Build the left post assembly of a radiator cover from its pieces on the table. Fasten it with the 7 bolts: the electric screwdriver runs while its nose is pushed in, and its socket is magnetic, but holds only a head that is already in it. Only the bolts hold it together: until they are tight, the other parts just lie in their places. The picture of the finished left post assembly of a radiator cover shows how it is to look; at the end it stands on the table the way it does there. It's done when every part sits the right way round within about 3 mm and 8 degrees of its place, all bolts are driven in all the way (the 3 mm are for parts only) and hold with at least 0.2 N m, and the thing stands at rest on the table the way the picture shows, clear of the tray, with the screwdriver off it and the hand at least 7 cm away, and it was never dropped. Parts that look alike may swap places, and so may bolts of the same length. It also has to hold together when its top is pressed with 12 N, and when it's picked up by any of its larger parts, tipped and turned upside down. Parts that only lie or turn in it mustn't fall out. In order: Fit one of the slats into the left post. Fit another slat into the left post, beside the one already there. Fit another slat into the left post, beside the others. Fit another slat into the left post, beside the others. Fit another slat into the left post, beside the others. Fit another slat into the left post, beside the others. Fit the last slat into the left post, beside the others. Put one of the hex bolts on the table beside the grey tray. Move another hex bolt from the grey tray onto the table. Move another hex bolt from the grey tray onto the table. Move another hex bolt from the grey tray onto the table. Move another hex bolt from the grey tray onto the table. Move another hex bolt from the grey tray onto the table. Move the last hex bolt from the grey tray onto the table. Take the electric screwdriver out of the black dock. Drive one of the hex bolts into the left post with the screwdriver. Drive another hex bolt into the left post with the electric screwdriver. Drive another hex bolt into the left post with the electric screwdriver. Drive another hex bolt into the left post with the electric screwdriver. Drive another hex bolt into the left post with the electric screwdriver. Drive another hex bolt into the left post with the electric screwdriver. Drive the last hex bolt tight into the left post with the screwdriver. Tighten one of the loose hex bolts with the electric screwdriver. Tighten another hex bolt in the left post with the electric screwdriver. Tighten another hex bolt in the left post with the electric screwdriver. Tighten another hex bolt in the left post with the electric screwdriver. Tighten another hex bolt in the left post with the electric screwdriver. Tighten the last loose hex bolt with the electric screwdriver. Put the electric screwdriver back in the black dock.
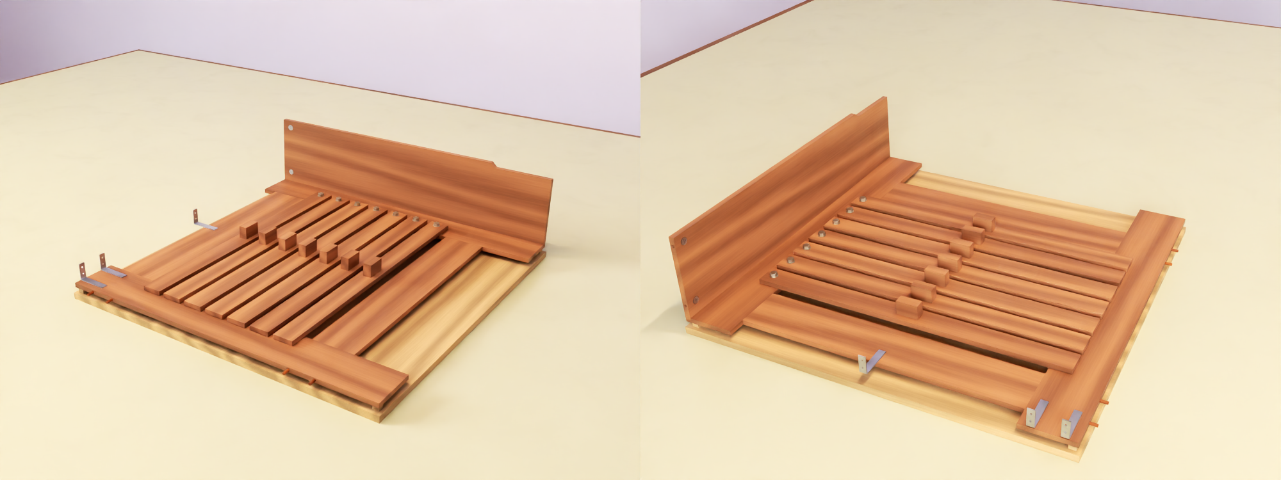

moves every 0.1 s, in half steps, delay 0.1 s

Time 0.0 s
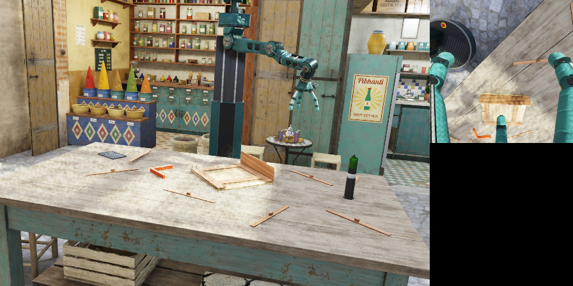C513 R625564763500600500502500400148t500416653i573542653m427542653e584486793

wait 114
R500502500
R497510497500502500500
R493524494500506500500
R491540493500510500500
R486552492498512501500
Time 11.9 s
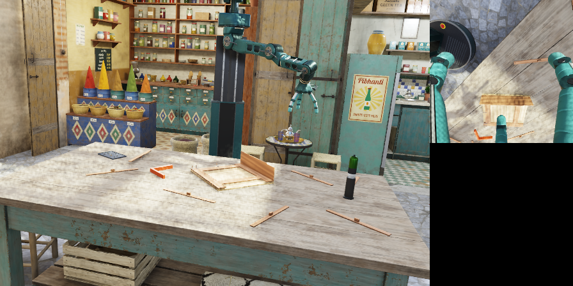C513 R624569762500600500498500400148t500416653i573542653m427542653e583493793

R479564491498514501500e478566504
R474572493497518499500e471584509
R468578499499520498500e463596516
R462580506499520498500
R456584512500522500500
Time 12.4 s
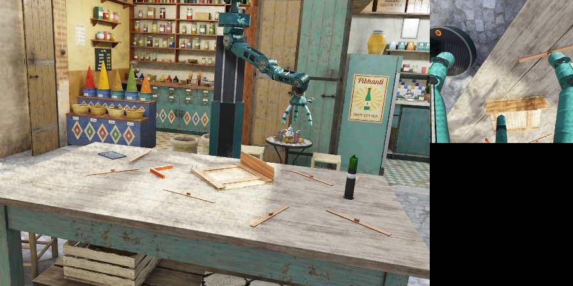C513 R617588761500600499482499402148t500416653i573542653m427542653e575515796

R452580520498522501500
R448574528499522498500
R447566535499522498500
R448558539500520500500
R453548539500518500500
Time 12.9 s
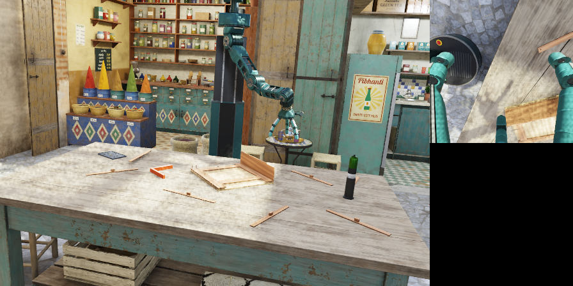C513 R604606768500600499464499407148t500416653i573542653m427542653e563535805

R458538537500516500500
R463530533502512499500
R472522528502510499500
R480514520500506500500
R489508511500504500500
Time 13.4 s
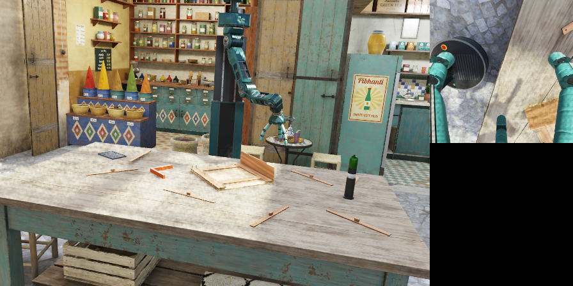C513 R594614777501600499453500412148t500416653i573542653m427542653e552549818

R495504504
hold
hold
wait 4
B500500501
R505498502500498500500 B499500508
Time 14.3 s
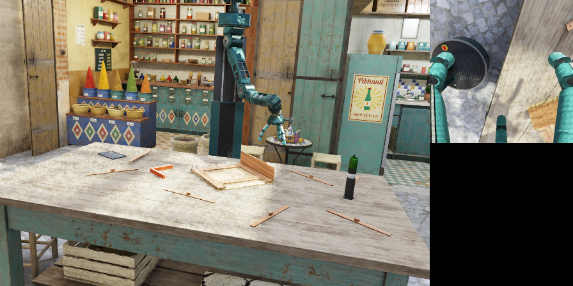C513 R594615778501600500452500412148t500416653i573542653m427542653e551550819

R514498510500496500500 B497500520
R527500520500492500500 B495500534
R535500528500490500500 B493500545
R535500531498490501500 B491500555
R531500529498490501500 B490499564
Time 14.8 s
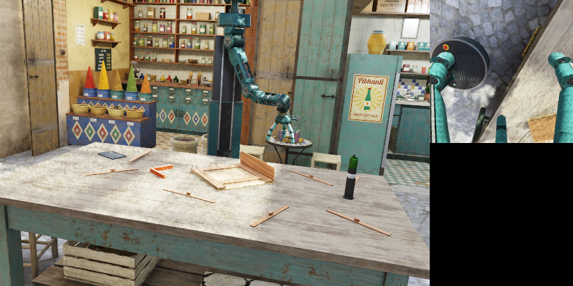C513 R612615796500600500470500404148t500416653i573542653m427542653e562549827

R525498527500490500500 B490499570
R520498523502492500500 B489499574
R512500517 B488499576
R507500512500498498500 B488499577
R504500508 B489499575
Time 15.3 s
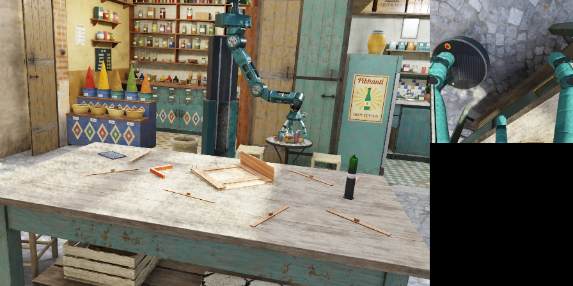C513 R633615835501600500504500400148t500416653i573542653m427542653e575549847

R500500500 B489499571
R495500491 B490499565
R491498480500504500500 B492499556
R491500474500506500500 B493499546
R492500467500508500500 B494500535
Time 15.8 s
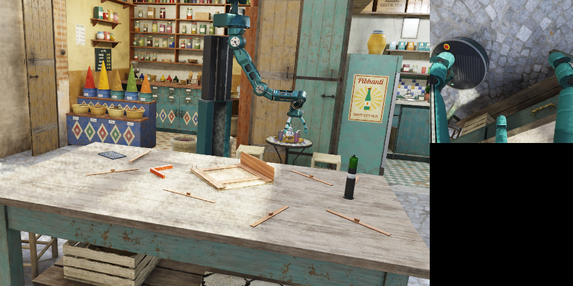C513 R639615862501600500524500403148t500416653i573542653m427542653e579549862

R488500461500510500500 B496500523
R489500457500510500500 B499500511
R489500458500510500500 B505500507
R493500472 B515500512
R500502494 B527500523
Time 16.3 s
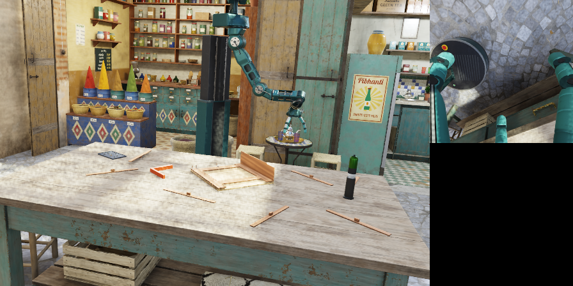C513 R638615859501600500521499402148t500416653i573542653m427542653e578550862

R510504514501496503500 B539501534
R514504526501492503500 B548502544
R511504531500490500500 B556502550
R506502527500492500500 B562503554
R501500521 B565503557
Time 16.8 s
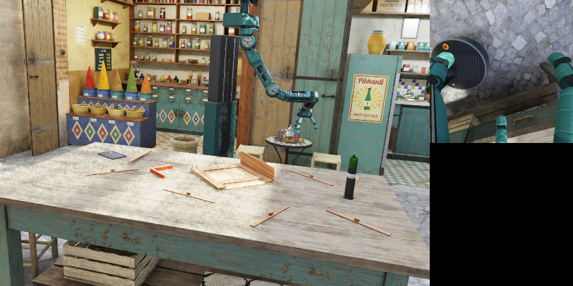C513 R659615864501600500540500408148t500416653i573542653m427542653e597550855

R501500514500498500500 B565504557
R500500507500498500500 B563503555
R501500503 B559503551
R502500494500502500500 B552502545
R500498487500504500500 B543502537
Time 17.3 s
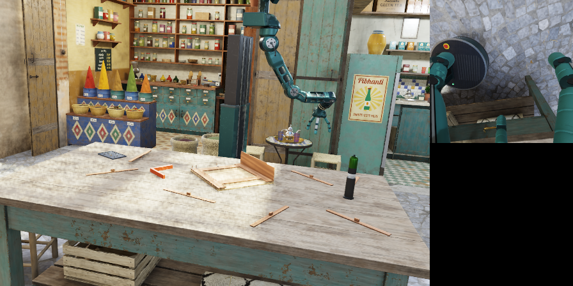C513 R688615871500600500560500420148t500416653i573542653m427542653e633549849

R500498479500506500500 B533501527
R501498474500508500500 B521501517
R502496469499508499500 B509501506
R502496466500510497500 B504501496
R502498463500510497500 B507500486
